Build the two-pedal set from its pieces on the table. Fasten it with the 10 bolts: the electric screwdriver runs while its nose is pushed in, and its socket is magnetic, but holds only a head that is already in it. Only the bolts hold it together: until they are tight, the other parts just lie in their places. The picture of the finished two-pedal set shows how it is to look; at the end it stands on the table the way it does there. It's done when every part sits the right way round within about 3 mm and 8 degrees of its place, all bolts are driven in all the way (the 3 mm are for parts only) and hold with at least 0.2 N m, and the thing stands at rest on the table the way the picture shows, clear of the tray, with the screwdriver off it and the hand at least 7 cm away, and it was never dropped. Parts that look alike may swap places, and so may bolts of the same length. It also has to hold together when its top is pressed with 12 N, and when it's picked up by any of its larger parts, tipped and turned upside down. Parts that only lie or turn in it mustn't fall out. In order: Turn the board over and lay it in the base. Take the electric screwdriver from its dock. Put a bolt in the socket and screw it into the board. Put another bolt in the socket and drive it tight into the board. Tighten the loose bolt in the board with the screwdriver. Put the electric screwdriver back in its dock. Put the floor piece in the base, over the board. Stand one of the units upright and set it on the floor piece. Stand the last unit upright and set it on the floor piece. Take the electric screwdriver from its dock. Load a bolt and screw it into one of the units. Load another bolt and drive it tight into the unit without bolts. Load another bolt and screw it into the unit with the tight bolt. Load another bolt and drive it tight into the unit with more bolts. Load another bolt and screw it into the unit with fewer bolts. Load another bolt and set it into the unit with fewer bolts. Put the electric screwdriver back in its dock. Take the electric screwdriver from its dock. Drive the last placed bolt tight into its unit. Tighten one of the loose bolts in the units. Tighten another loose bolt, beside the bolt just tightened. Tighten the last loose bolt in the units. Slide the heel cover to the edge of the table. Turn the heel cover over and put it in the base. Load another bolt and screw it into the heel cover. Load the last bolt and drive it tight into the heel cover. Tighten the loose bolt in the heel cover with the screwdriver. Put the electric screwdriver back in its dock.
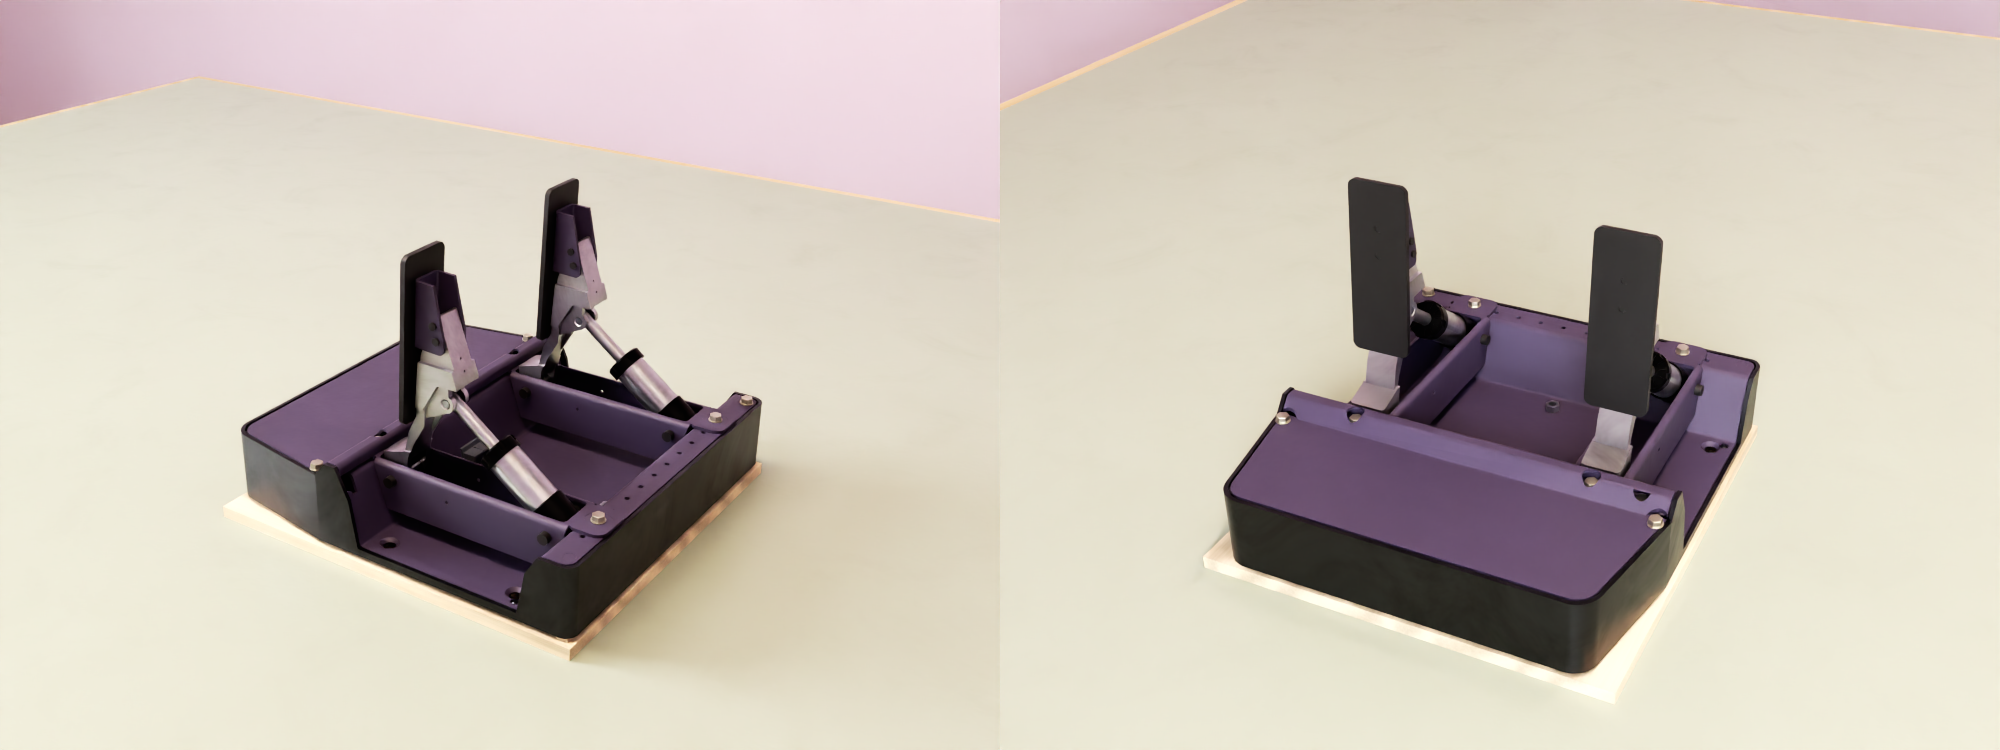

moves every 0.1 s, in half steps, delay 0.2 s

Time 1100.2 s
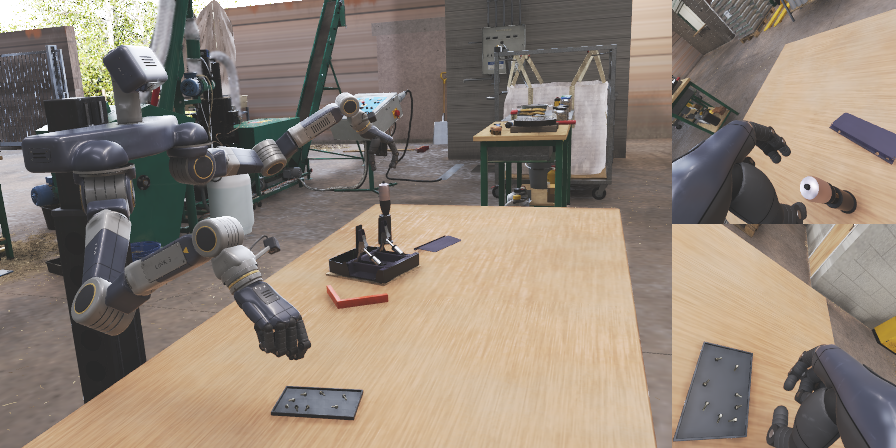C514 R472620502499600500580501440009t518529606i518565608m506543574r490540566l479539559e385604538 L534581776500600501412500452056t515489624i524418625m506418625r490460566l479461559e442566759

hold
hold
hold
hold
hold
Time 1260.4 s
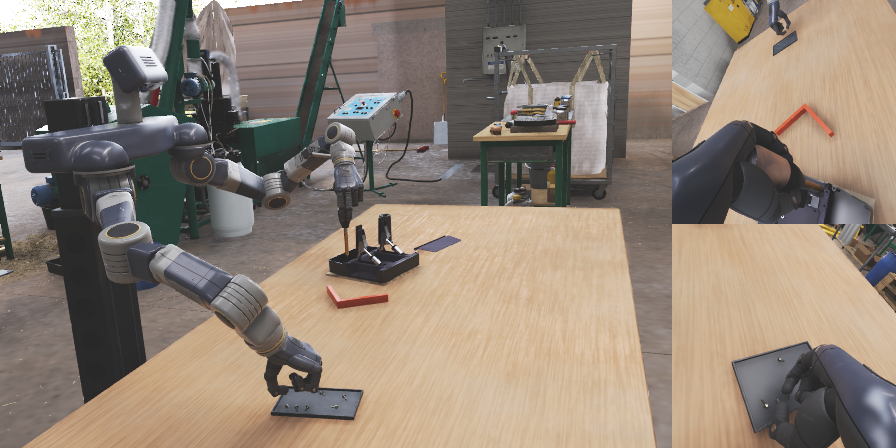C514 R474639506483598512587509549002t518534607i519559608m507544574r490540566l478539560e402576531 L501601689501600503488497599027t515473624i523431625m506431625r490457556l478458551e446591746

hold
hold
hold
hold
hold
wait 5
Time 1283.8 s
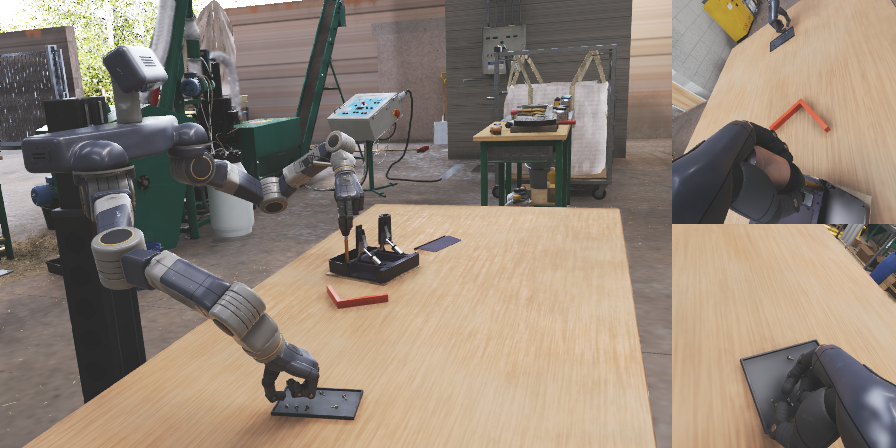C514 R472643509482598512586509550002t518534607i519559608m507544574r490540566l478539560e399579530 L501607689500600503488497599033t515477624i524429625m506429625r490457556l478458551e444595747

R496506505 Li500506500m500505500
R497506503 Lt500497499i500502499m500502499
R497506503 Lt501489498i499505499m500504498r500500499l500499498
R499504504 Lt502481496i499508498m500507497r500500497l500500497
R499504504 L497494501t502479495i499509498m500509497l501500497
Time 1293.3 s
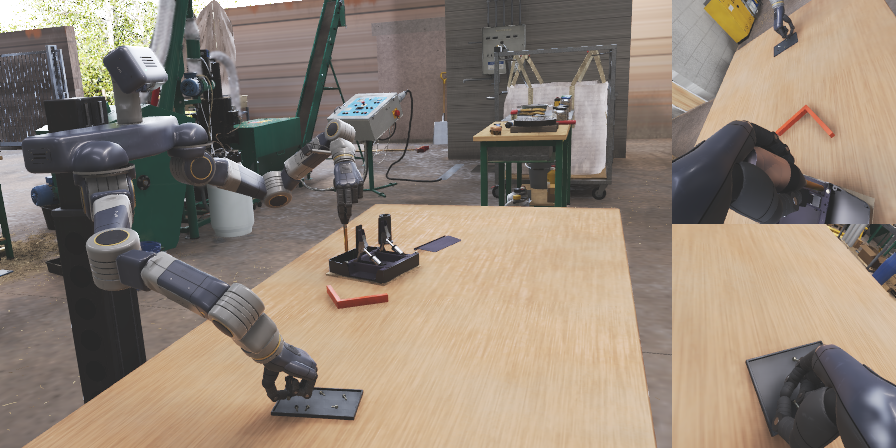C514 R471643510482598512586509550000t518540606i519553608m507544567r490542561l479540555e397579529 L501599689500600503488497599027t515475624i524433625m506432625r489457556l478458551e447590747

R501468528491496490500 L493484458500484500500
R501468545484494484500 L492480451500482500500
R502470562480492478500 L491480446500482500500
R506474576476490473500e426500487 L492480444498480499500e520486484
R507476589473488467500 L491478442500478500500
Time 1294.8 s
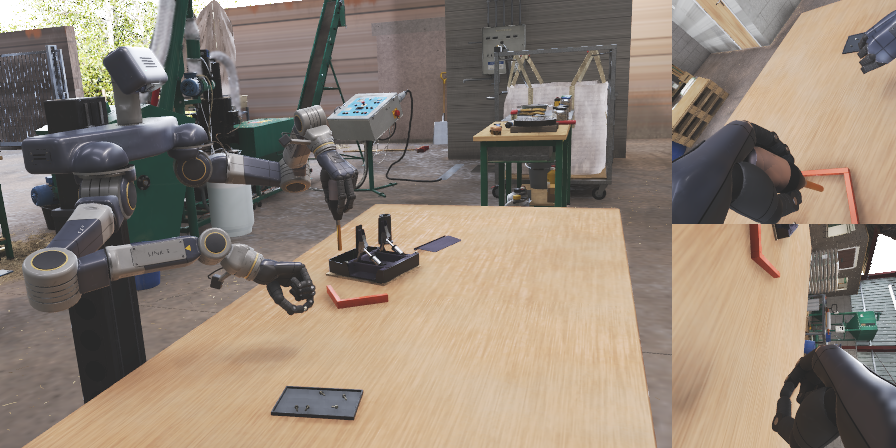C514 R480623567557570457567492574000t518540606i519553607m507544567r490542561l479540555e368586527 L496585642498600503435497576027t515475624i524433625m506432625r489457556l478458551e465576726

R512476599463486460500t501502499 L489474428498474499500e515456431
R511476597464486462500e517584574 L488472430500474500500
R508476594466486463500 L491472433501474498500
R511476580469488466500 L492474436500476500500
R520472553478492478500 L492472436500478500500e497458429
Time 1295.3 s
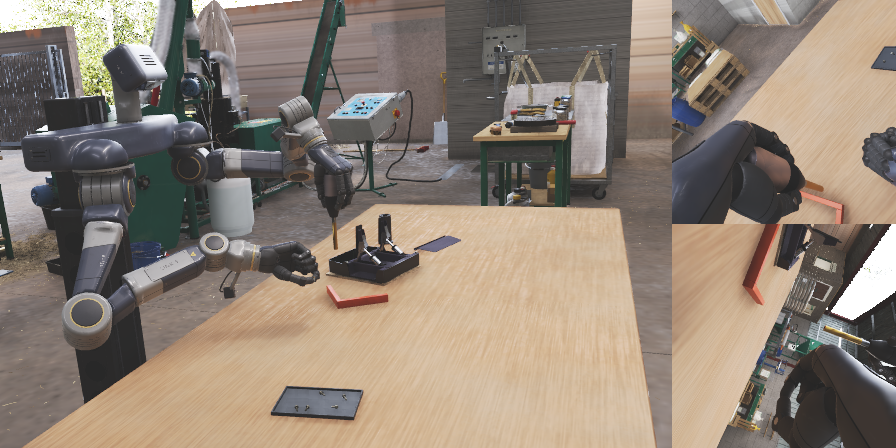C514 R484615594581529450553496584000t518540606i519553607m507544567r490542561l479540555e372614545 L494578622497600502418497558027t515475624i524433625m506432625r489457556l478458551e470565707

R524476527489494488500e536506512 L489476439500478500500t503479493
R523478508 L492480451499482497500
R516484501 L493486464499488497500
Lt502479494
R499496502498500499500 L496496499500498500500
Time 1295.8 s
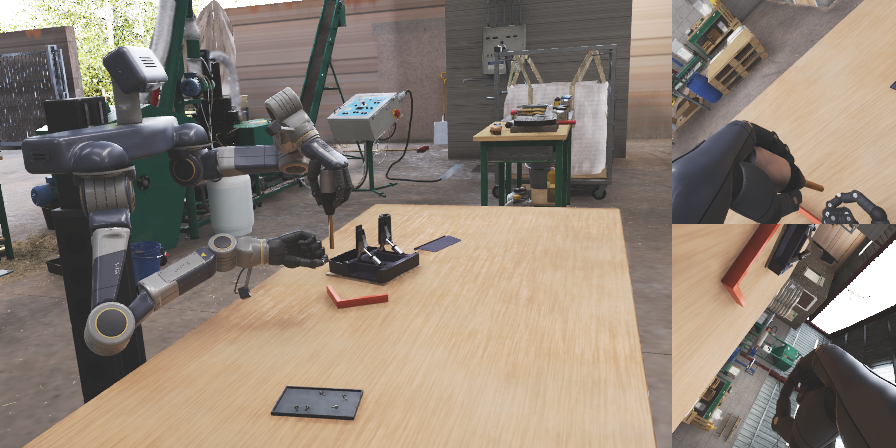C514 R490608604587510452548499588000t518541606i519553607m507544567r490542561l479540555e380621553 L493572605498600501408497540027t516474624i524432625m506433625r489457556l478458551e469555686

hold
hold
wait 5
Lt501479494
hold
Lm500508498
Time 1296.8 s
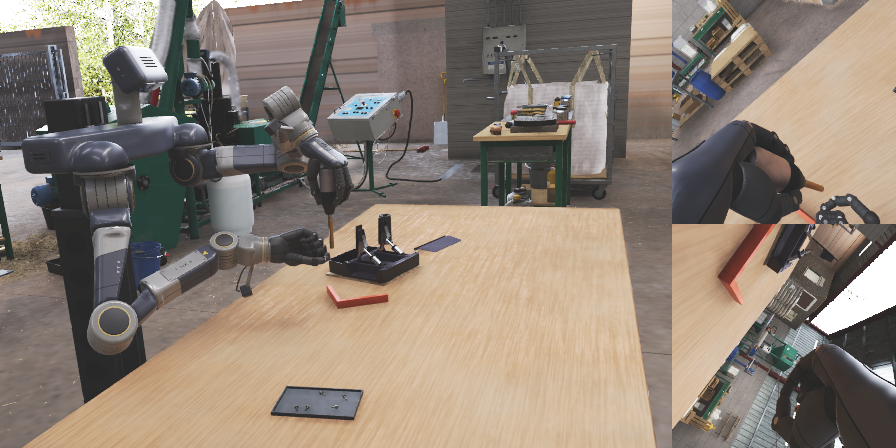C514 R490607604587510452548500588000t518541606i519553607m507544567r490542561l479540555e381621553 L493572604497600502408497539027t516475624i524432625m506433625r489457556l478458551e469555685

Rt499502499
hold
hold
hold
hold
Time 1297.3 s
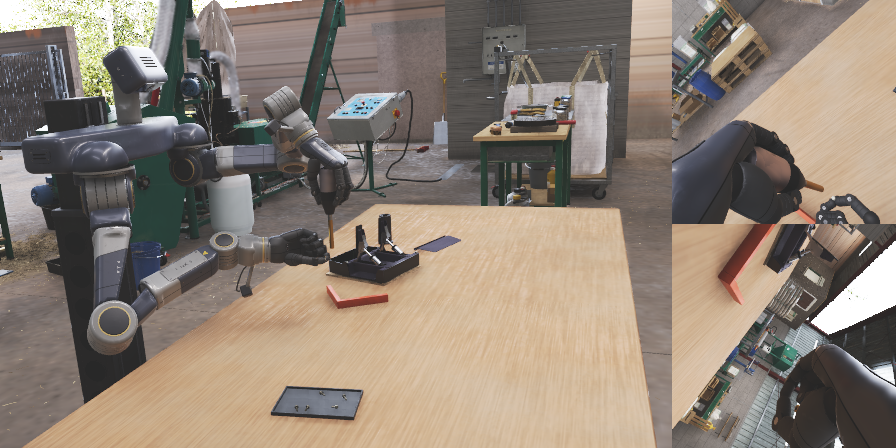C514 R490607604587510452548500588000t518541606i519553608m507544567r490542561l479540555e381621553 L493572604497600502408497539027t515475624i524433625m506432626r489457556l478458551e469555685

hold
hold
Lm500509497
hold
hold
Rt501502499
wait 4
L490500503500502500500
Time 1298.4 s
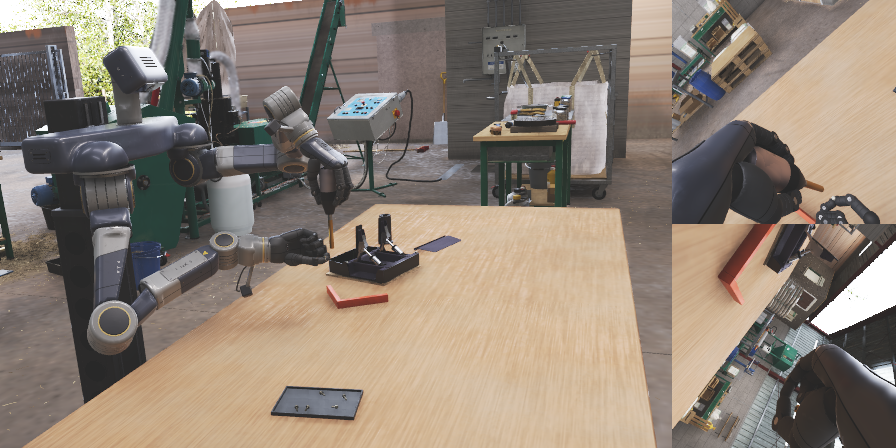C514 R490607604587510452548500588000t518541606i519553608m507544567r490542561l479540555e381621553 L493572604497600502408497539027t515475624i524433625m506432626r489457556l478458551e469555685

L482504504500504500500
L477506505500506500500e502504511
L475508506500506500500
L482504504500504500500
L492500504
hold
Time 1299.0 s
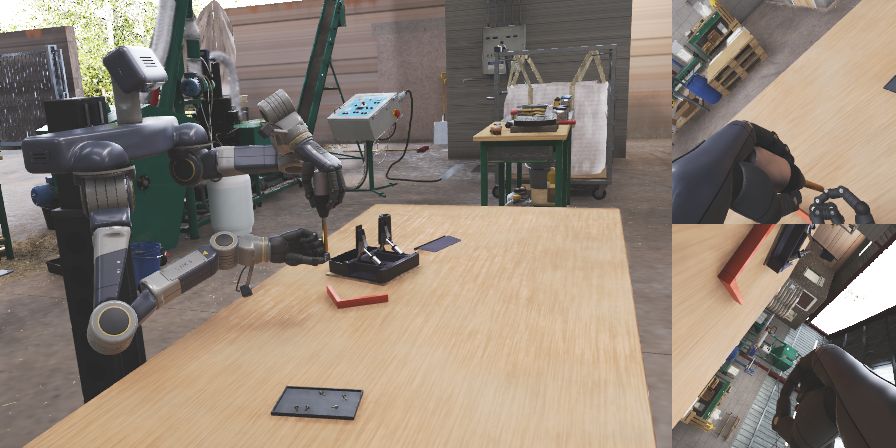C514 R490607604587510452548499588000t518541606i519553608m507544567r490542561l479540555e381621553 L488574605497600502410497543027t515475624i524433625m506432626r489457556l478458551e469556686

hold
hold
hold
Lt502479494
hold
Rt500501499
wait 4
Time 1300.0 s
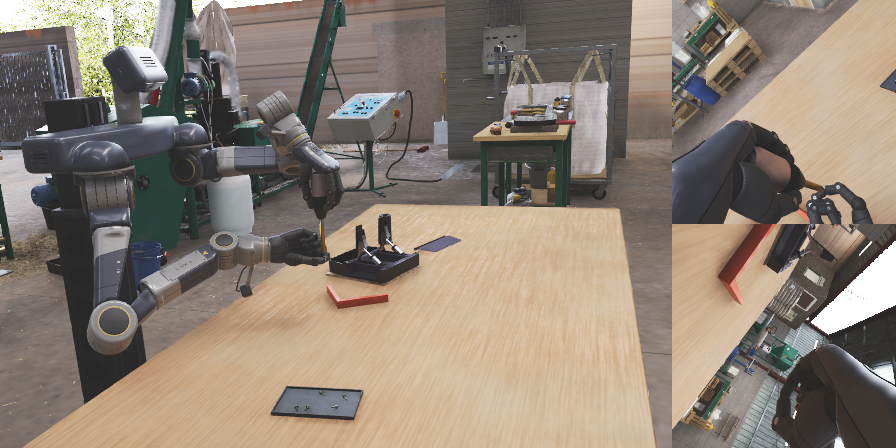C514 R490607604587510452548500588000t518540606i519553607m507544567r490542561l479540555e381621553 L488575605497600502410497543027t515475624i524433625m506432626r489457556l478458551e469556687

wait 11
Li498510498
L500500500
L501502498500498500500
L501504498
L500502500500498500500
L500502500498498499500
hold
L499500502
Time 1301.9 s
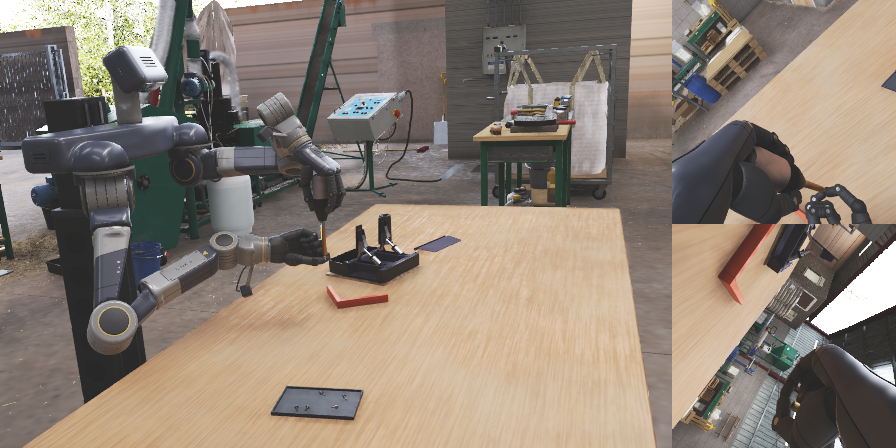C514 R490607604587510452548499588000t518540606i519553607m507544567r490542561l479540555e381621553 L488576604497600502409497542027t515475624i524432626m506432626r489457556l478458551e469557686

hold
L497498501
L498498499
L497498501500494500500
L499498504500486500500
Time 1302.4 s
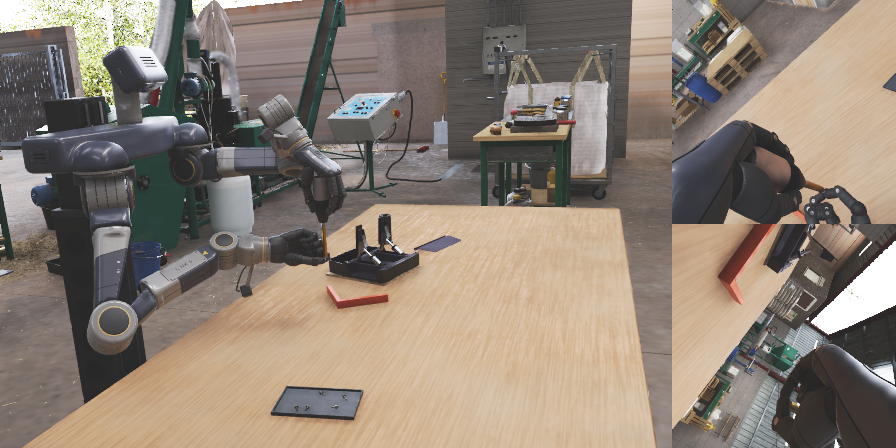C514 R490607604587510452548500588000t518540606i519553607m507544567r490542561l479540555e381621553 L489577604497600501409497542027t515475624i524432626m506432626r489457556l478458551e469558686

L497498503500482500500
L497498503501482498500
L497498503501498498500
L496498501500520500500
L495500502499534502500e506508525
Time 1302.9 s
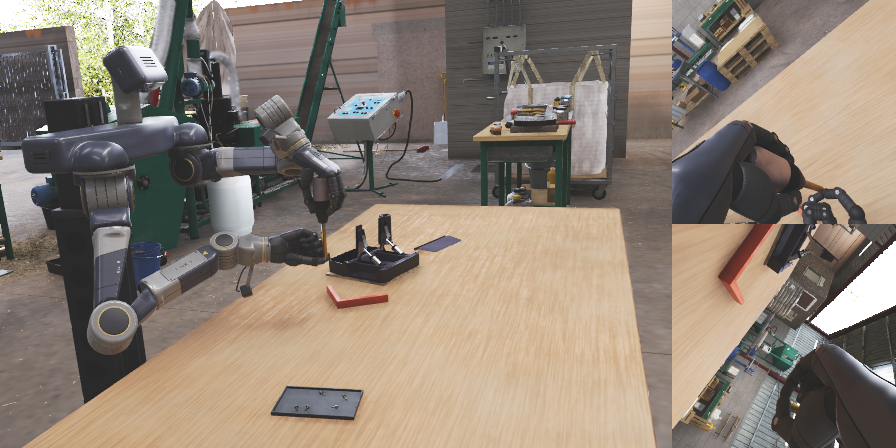C514 R490608604587510452548500588000t518540606i519553607m507544567r490542561l479540555e381621553 L489577604497600501405497531027t515475624i524432626m506433626r489457556l478458551e469557684

L495498502500538500500
L495498502500534500500
Rt499502500 L497498503500526500500
L499498504498506499500
L499496504498484499500
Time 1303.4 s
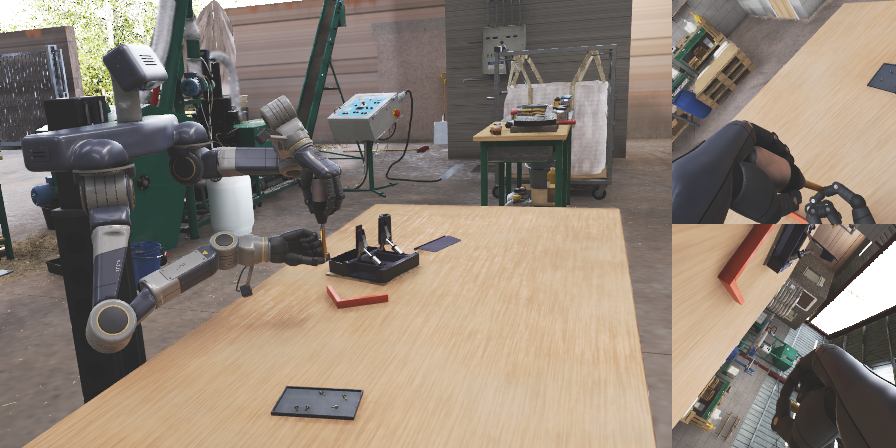C514 R490608604587510452548500588000t518540606i519553607m507544567r490542561l479540555e380621553 L488578604498600503418497557027t515475624i524432626m506432626r489457556l478458551e470560689

Rt500502499 L499496502499470502500
L500496500499464502500
L500498500500462500500
L499498502500464500500e494484475
L498498499500470500500
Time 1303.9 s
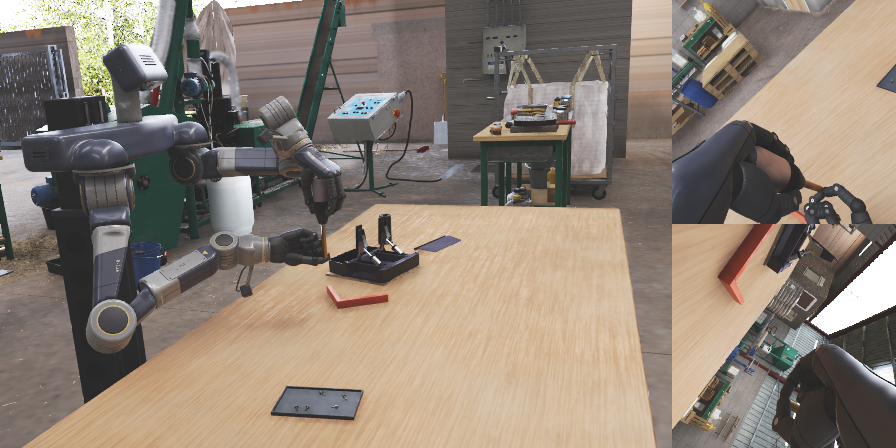C514 R490607604587510452548500588000t518540606i519553608m507544567r490542561l479540555e380621553 L488578604497600501410497543027t515475624i524432626m506432626r489457556l478458551e469559687

L498498499500480500500
L496496499500500500500
L496496501500522500500
L497498503500536500500
L497498503500540500500
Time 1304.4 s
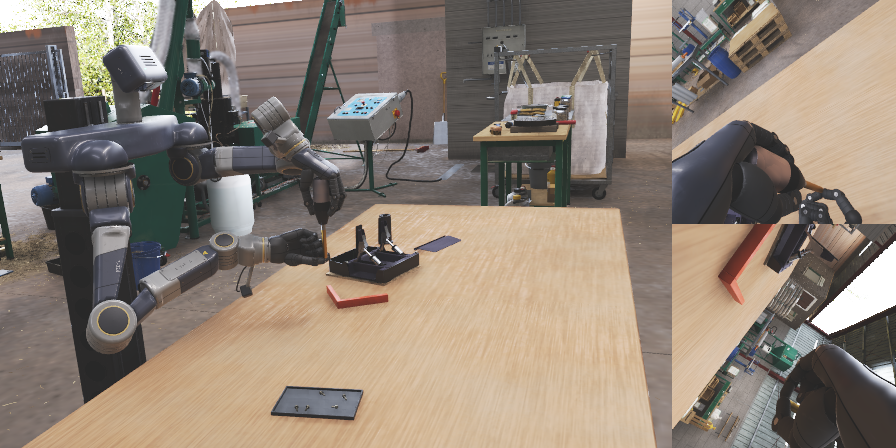C514 R490607604587510452548499588000t518540606i519553608m507544567r490542561l479540555e380621553 L488578603497600501403497523027t515475624i524432626m506432626r489457556l478458551e468556682

L497498503498534499500e505508527
L497498503498526499500
L499498504499506502500
L499498502499486502500
L497498501500478500500
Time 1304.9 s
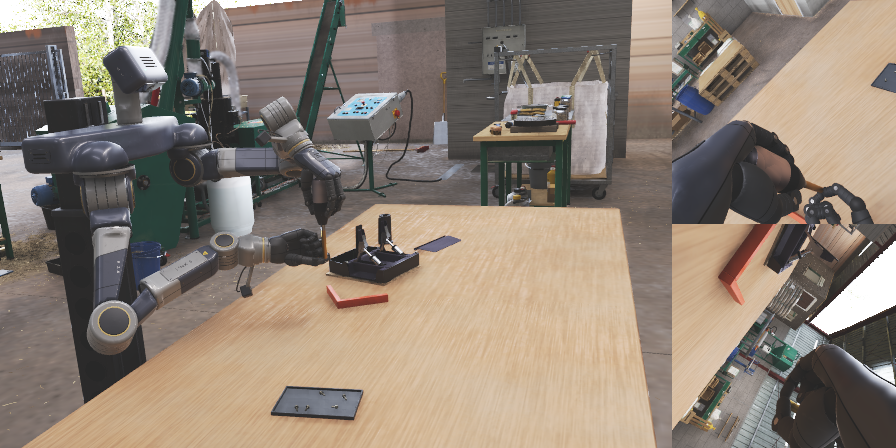C514 R490607604587510452548500588000t518540606i519553608m507544567r490542561l479540555e381621553 L488578604498600502415497552027t515475624i524432626m506432626r489457556l478458551e469559688

L497498501500478500500
L497496501500486500500
L497492501
L499490502
L499486504
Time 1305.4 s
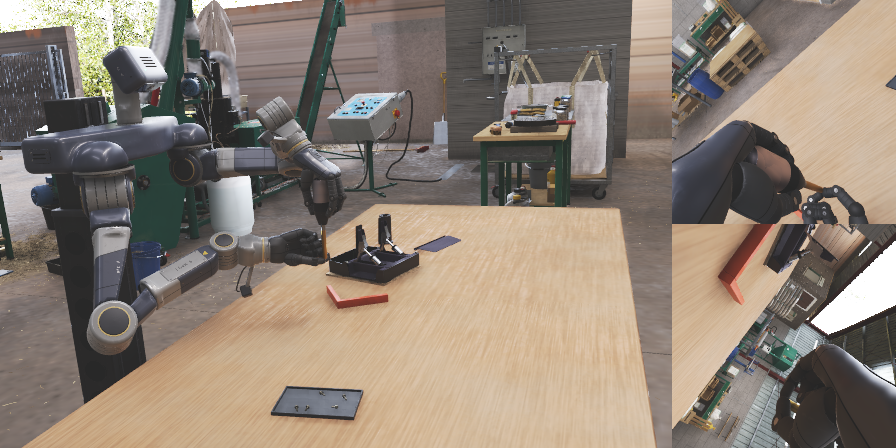C514 R490607604587510452548499588000t518540606i519553608m507544567r490542561l479540555e381621553 L488578604497600502408497538027t515475624i524432626m506432626r489457556l478458551e469558685

L497484501
L499484502
L506484502
L515482501
L495498502
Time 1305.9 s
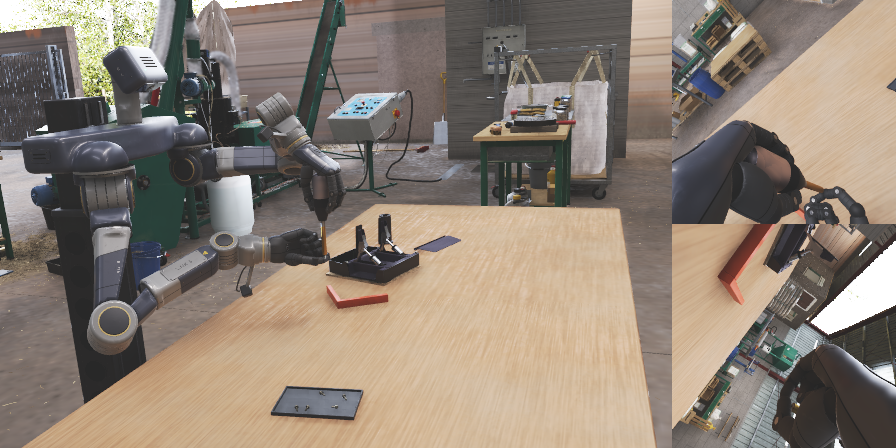C514 R490607604587510452548500588000t518541606i519552607m507544567r490542561l479540555e381621553 L489575604497600502408497538027t515475624i524432626m506432626r489457556l478458551e469556685

hold
L492502504
hold
hold
hold
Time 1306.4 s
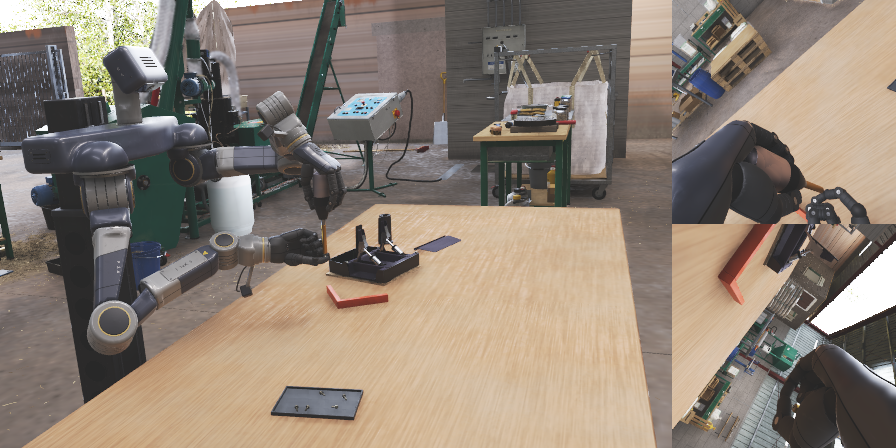C514 R490607604587510452548499588000t518541606i519552607m507544567r490542561l479540555e381621553 L489575604497600501408497538027t515475624i524432626m506432626r489457556l478458551e469556685

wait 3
L508490501
L525480500
L525480502
L512488502
hold
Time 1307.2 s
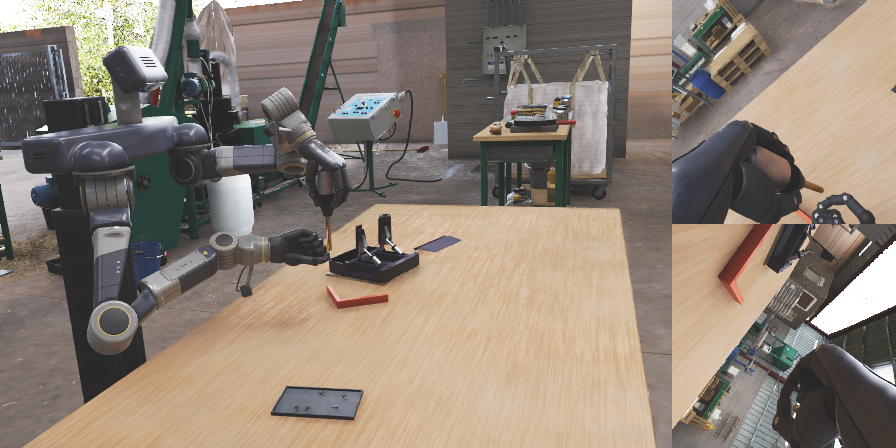C514 R490607604587510452548499588000t518541606i519552607m507544567r490542561l479540555e381621553 L493573604497600501408497538027t515475624i524432626m506432626r489457556l478458551e468555684

L497496503
hold
hold
hold
hold
hold
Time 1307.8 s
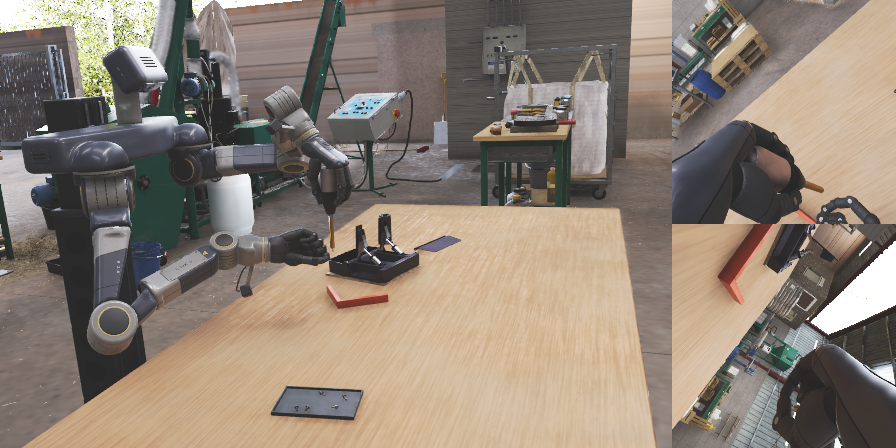C514 R490607604587510452548499588000t518541606i519552607m507544567r490542561l479540555e381621553 L493572604497600501408497538027t515475624i524432626m506432626r489457556l478458551e468555684

hold
hold
hold
hold
hold
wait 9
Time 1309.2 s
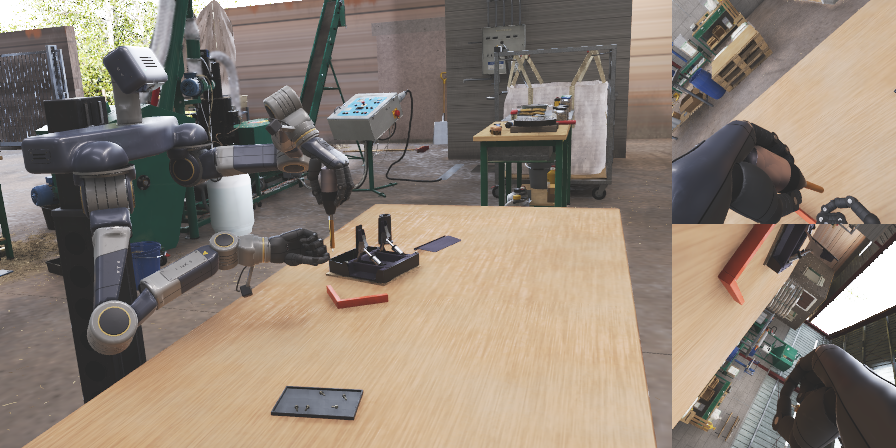C514 R490607604587510452548500588000t518541606i519552607m507544567r490542561l479540555e381621553 L493572604497600502408497538027t515475624i524432626m506432626r489457556l478458551e468555684

hold
Lm500509496
hold
hold
hold
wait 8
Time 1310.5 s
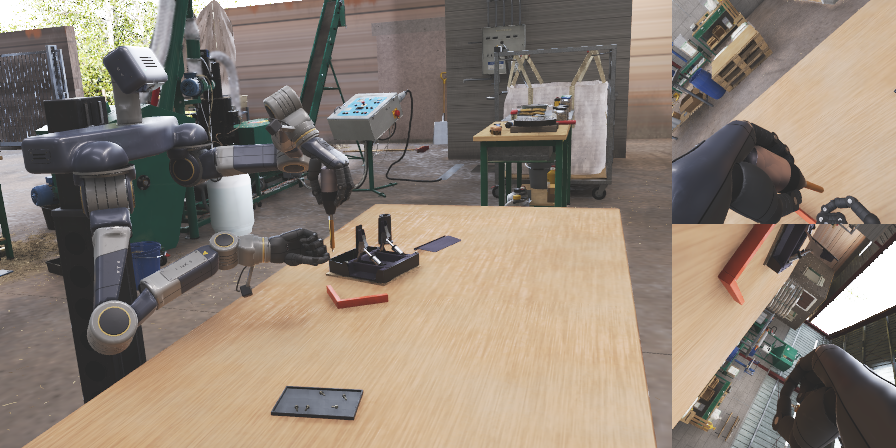C514 R490607604587510452548500588000t518541606i519552607m507544567r490542561l479540555e381621553 L493572604497600502408497538027t515475624i524432626m506432625r489457556l478458551e468555684

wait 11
Lm500509497
hold
hold
hold
hold
Rt501504498i501496498m499500501 L502498511
